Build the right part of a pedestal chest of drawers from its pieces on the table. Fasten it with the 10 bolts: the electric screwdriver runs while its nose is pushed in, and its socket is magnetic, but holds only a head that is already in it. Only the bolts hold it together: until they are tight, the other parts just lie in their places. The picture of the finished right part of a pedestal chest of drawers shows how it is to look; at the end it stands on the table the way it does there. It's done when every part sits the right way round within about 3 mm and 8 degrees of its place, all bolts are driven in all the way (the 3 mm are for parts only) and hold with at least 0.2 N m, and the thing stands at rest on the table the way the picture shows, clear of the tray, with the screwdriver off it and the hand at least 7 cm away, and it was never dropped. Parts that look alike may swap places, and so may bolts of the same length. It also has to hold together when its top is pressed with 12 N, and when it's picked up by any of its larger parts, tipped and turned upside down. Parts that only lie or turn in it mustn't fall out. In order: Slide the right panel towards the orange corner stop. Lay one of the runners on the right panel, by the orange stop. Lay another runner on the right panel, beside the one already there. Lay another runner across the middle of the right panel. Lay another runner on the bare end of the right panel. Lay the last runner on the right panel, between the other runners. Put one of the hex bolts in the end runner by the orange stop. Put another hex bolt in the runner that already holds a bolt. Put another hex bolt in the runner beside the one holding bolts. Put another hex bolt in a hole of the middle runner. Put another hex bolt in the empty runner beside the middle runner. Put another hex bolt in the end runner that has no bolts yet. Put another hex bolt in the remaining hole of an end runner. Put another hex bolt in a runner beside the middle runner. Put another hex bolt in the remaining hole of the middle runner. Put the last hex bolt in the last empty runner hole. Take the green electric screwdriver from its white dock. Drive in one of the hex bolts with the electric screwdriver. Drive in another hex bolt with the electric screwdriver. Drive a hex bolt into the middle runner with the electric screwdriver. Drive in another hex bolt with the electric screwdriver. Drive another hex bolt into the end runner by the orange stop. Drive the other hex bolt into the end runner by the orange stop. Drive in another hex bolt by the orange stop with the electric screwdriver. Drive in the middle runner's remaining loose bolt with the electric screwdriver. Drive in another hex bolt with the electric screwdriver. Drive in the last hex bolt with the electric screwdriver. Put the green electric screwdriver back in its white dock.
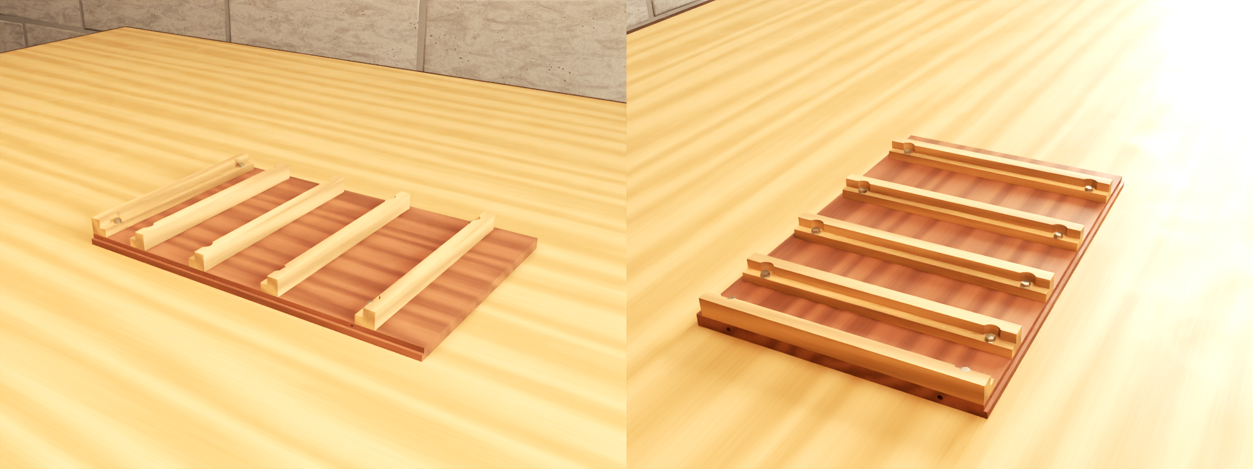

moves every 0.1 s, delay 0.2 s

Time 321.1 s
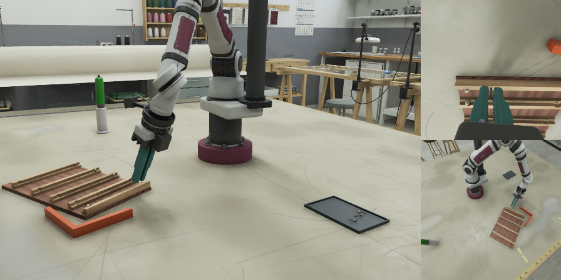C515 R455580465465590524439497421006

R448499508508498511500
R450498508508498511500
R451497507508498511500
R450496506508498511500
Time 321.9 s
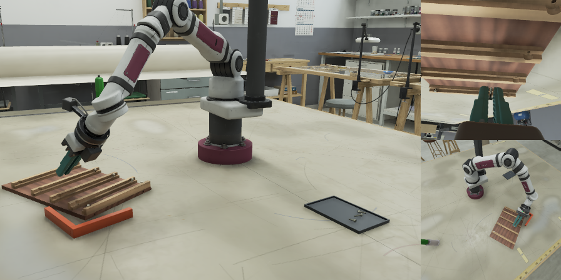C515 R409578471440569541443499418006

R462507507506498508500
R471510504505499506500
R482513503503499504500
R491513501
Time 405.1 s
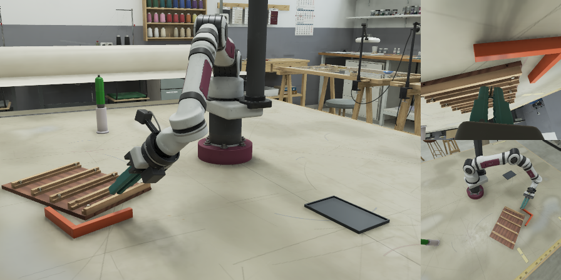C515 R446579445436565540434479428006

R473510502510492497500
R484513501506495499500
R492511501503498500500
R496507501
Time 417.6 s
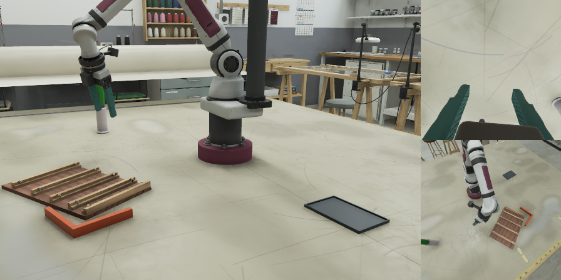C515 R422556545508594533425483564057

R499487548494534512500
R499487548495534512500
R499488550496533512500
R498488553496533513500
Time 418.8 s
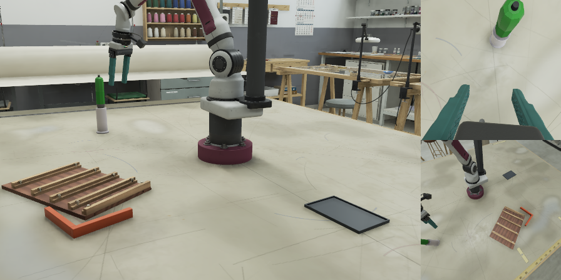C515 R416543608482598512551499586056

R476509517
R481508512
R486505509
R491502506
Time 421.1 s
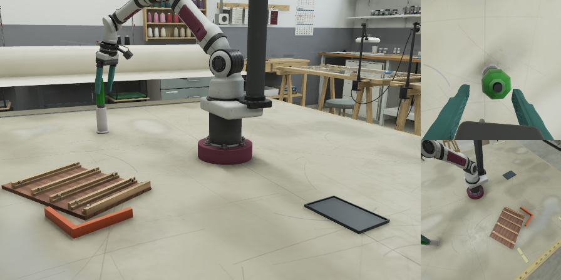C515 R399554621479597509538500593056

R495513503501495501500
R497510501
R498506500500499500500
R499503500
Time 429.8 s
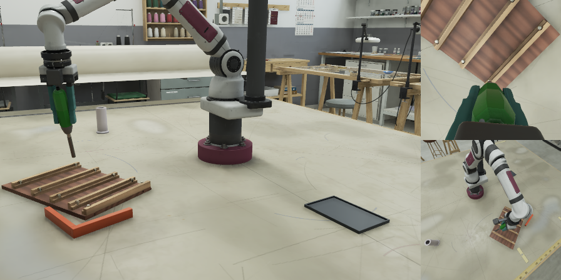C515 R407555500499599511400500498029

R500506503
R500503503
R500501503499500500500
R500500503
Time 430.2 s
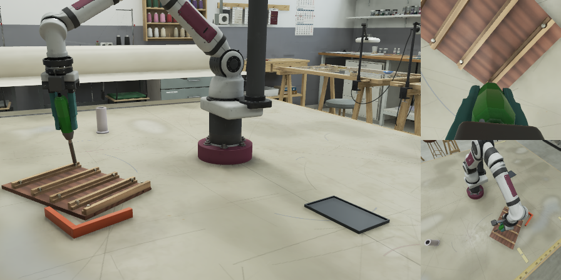C515 R407559501500599510400500498029

R500498505497500500500
R500496508495500500500
R500496510492500500500
R499496512490500500500
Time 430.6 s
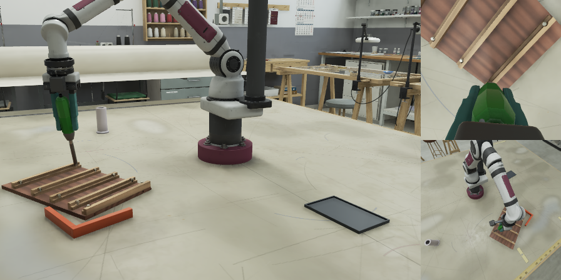C515 R407559502500600507400500498029

R499497513490500500500
R499497513490500500500
R499499512490500500500
R500500510491500501500
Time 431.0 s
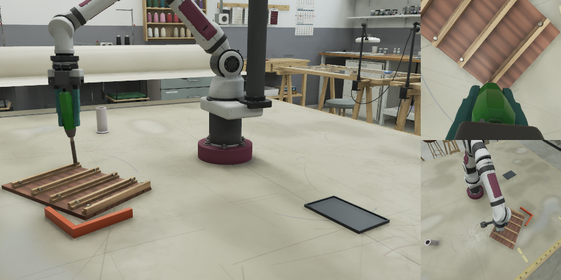C515 R406558507500600491400500498029

R500500507494500500500
R500500504497500500500
R500500502499500500500
hold
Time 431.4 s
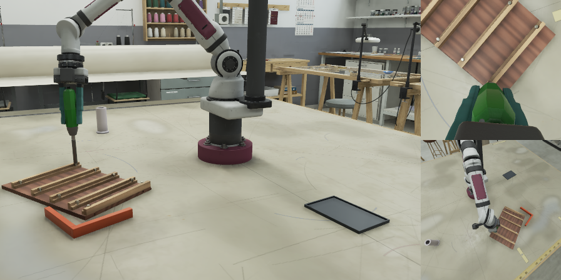C515 R406558511501597476400500498029

hold
hold
hold
hold
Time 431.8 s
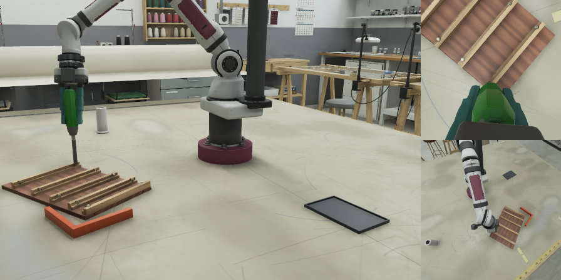C515 R406558512501597475400500498029

hold
hold
hold
hold
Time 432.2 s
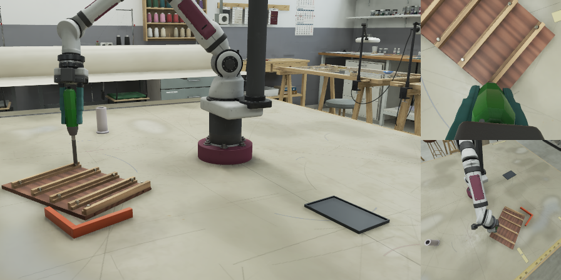C515 R406558512501597475400500498029

R500499500
hold
R499497498502500500500
R499493494504500500500
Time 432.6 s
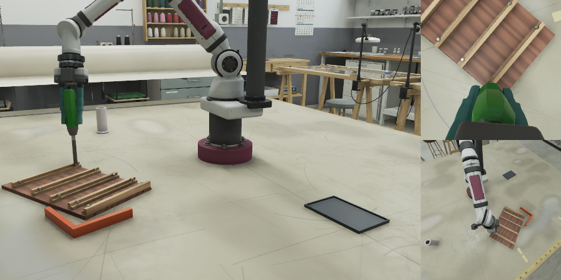C515 R406558512501597475400500498029

R499491488508500500500
R500492483512499500500
R500494480514499500500
R500495480515500501500
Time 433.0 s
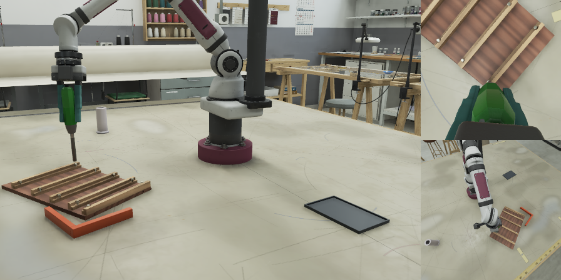C515 R406556509501598482400500498029

R500496482514500501500
R501498488510500501500
R501500494505500500500
R501499498502500500500
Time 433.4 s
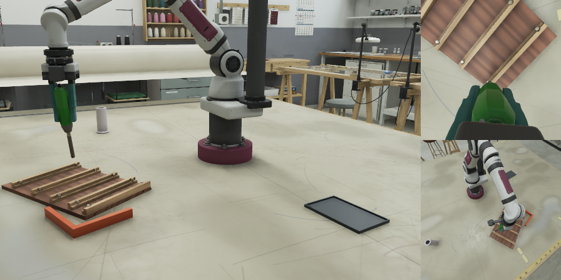C515 R406554500500600507400500497029

R500499499
hold
hold
hold
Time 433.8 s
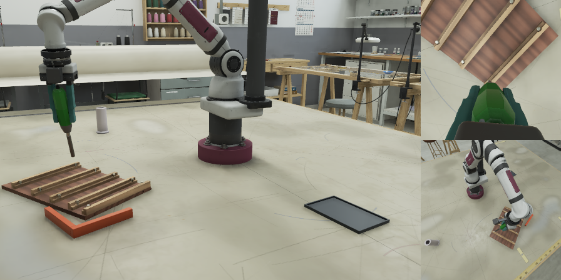C515 R406554499499600510400500497029

hold
hold
hold
hold
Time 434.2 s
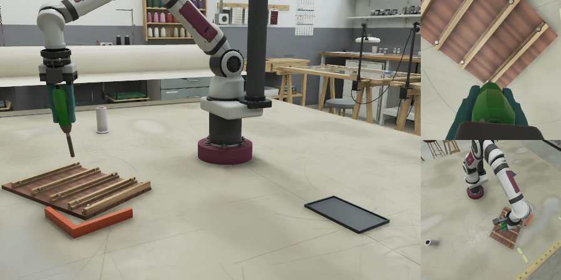C515 R406554499499600510400500497029

hold
hold
R500500500
R501501500
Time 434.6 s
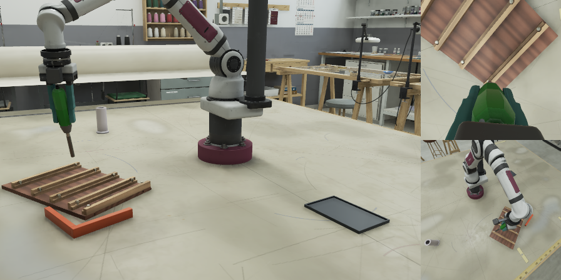C515 R406554499499600510400500497029

R501504501
R500507503
R500509504
R501509504
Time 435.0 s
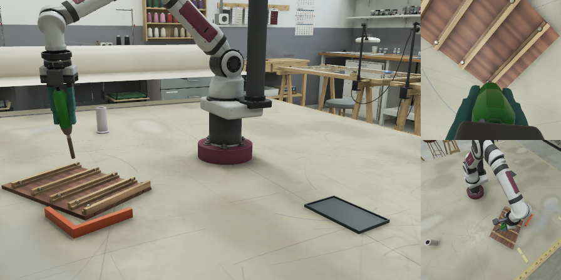C515 R407555499499600510400500497029

R501506503
R501503502
R501502503
R500501504
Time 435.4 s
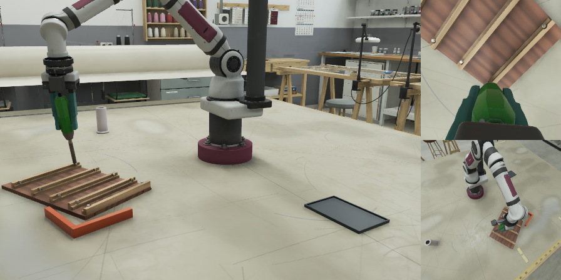C515 R407559501499600510400500497029

R500499505498500500500
R500497506495500500500
R500496509493500500500
R499496511491500500500
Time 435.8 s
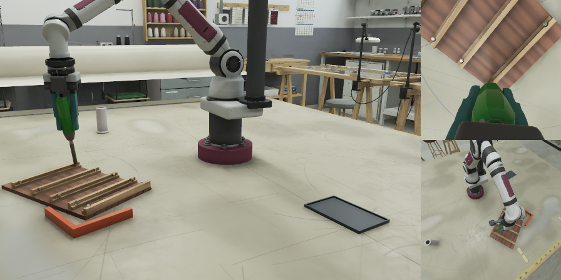C515 R407559503499600505400500497029

R499497512490500500500
R499498512490500500500
R499499512490500500500
R499499510491500500500
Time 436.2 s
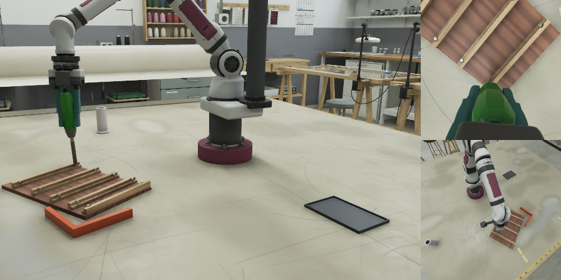C515 R407558507500599488400500497029

R500499508493500500500
R501499505495500500500
hold
hold
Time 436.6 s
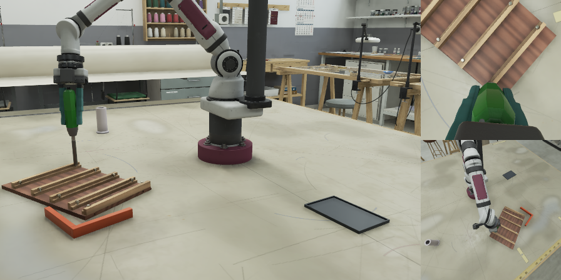C515 R407558511500597477400500497029

hold
hold
hold
R500500500499500500500
hold
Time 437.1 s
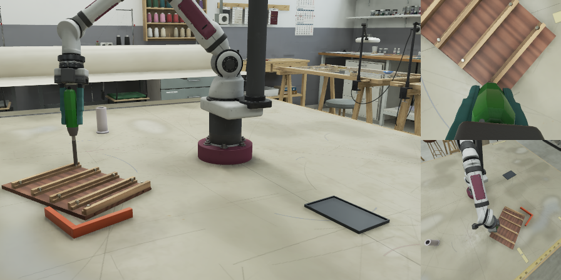C515 R407558511501597476400500497029

hold
R500499500
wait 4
R500500500
R500502500
R500503500
R500505500
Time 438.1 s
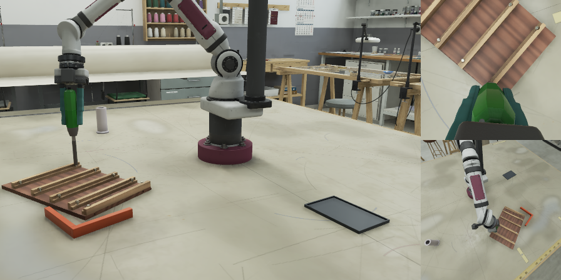C515 R407558511501597475400500497029

R500505500
R500505500
hold
hold
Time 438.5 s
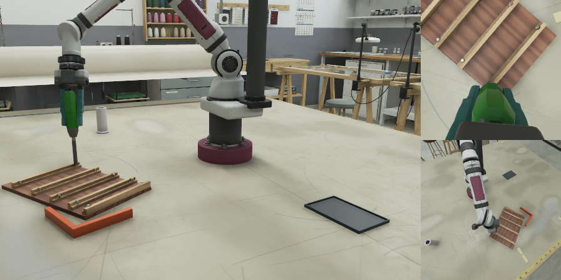C515 R407559511501597475400500497029

R500504499
hold
R499504499
hold
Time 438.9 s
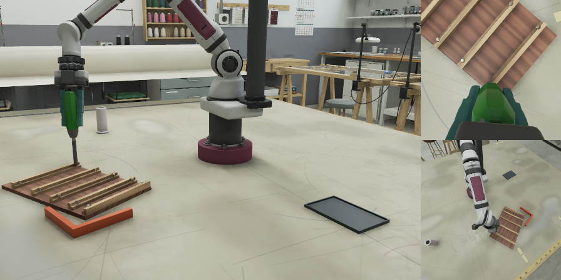C515 R407559511501597475400500497029

R500503500
hold
hold
hold
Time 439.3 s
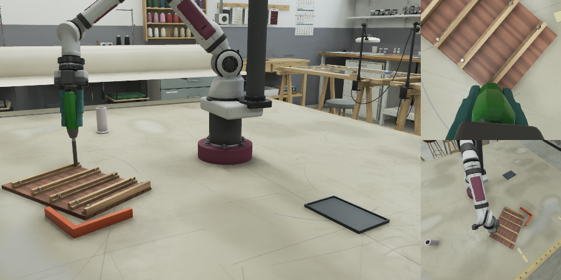C515 R407559511501597475400500497029

hold
R500504500
hold
hold
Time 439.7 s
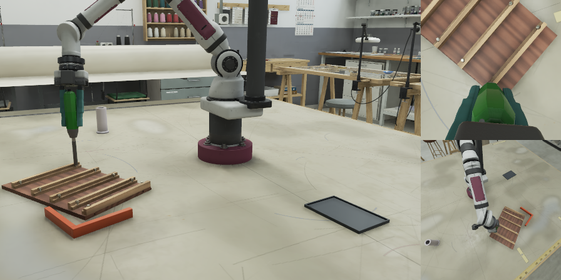C515 R407560511501597475400500497029

hold
R500504500
hold
hold
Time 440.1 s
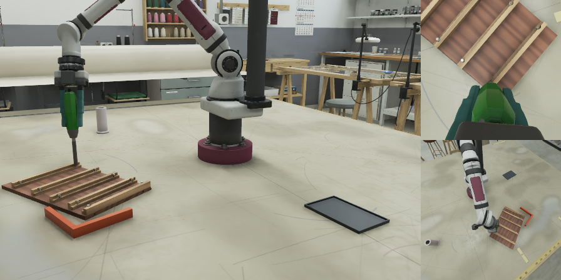C515 R407560511501597475400500497029

hold
R500504499
hold
hold
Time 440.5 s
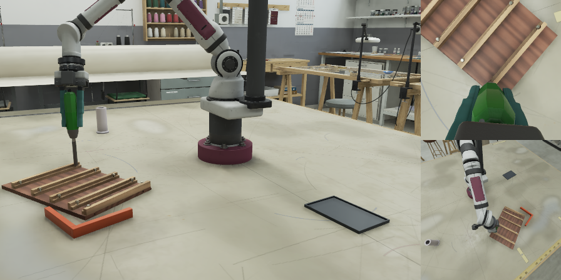C515 R407560511501597475400500497029

hold
R500504500
hold
hold
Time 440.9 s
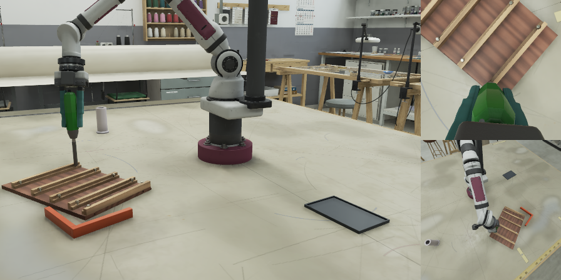C515 R407560511501597475400500497029

R500504499
hold
R500504500
hold
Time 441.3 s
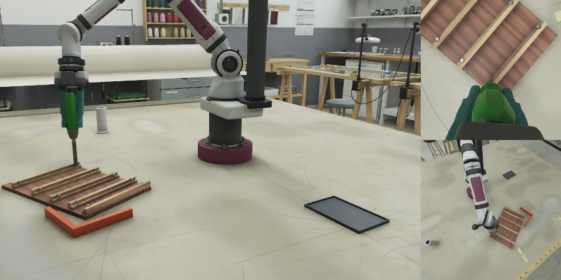C515 R407560511501597475400500497029

R500504499
R500504499
hold
hold
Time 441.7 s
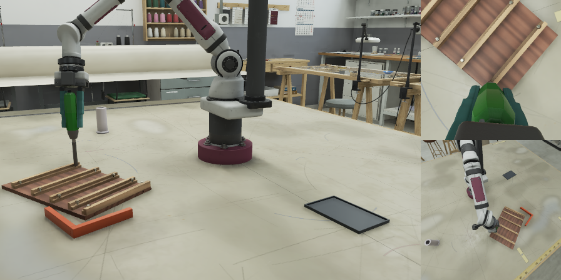C515 R407560511501597475400500497029

hold
hold
hold
R500504499
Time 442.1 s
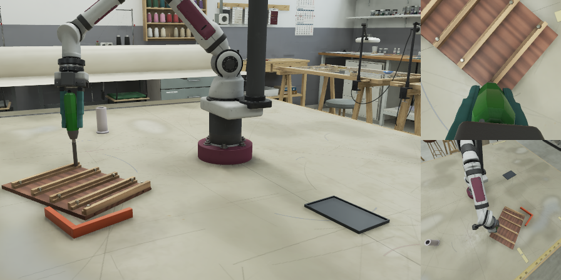C515 R407560511501597475400500497029

hold
hold
hold
hold
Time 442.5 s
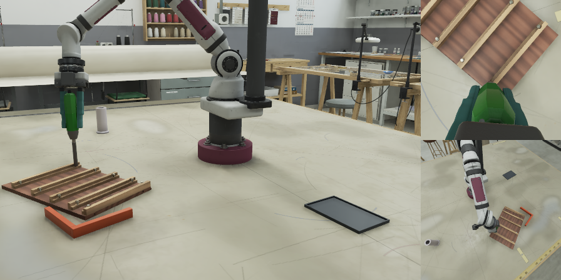C515 R407561511501597476400500497029

hold
hold
R500504500
hold
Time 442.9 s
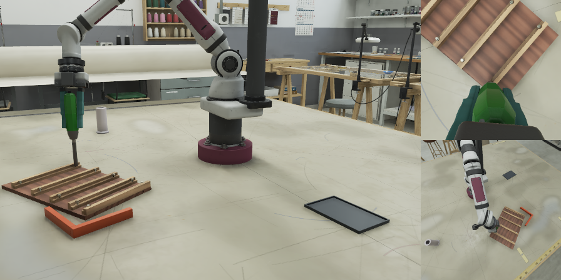C515 R407561511501597476400500496030

hold
hold
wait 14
R500503500
R500502500
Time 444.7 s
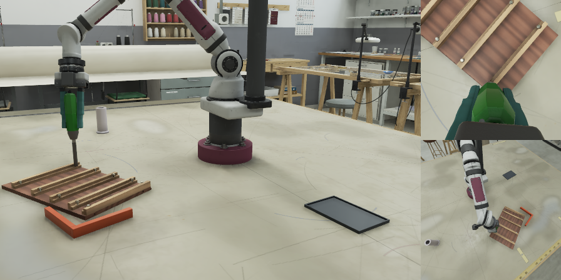C515 R407561511501597475400500497030

R500500500
R500498499502500500500
R500499496504500500500
R499500494506500500500
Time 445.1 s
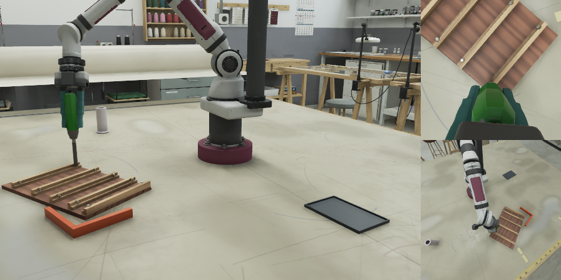C515 R407560511501597475400500497030

R499500491508500501500
R499500489509500501500
R499500490508500501500
R500501490508500501500
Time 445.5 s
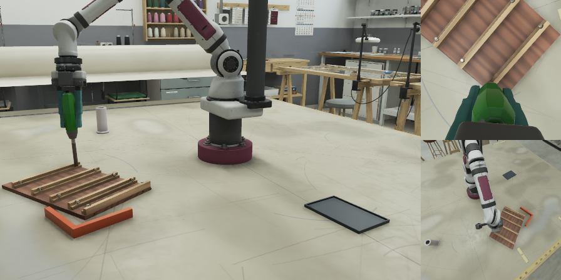C515 R407560508501599485400501497030

R500501490508500501500
R500500490508500500500
R501500490508500500500
R501501489508500500500
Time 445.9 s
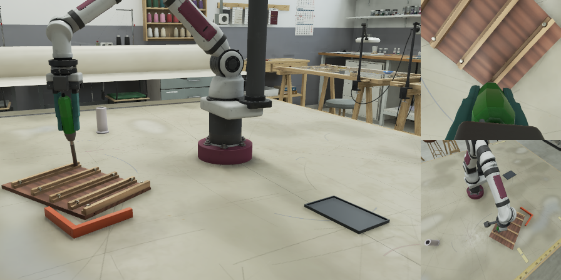C515 R407560504500600501400500497030

R500501490507500500500
R501500491506500500500
R501498493504500500500
R500496495
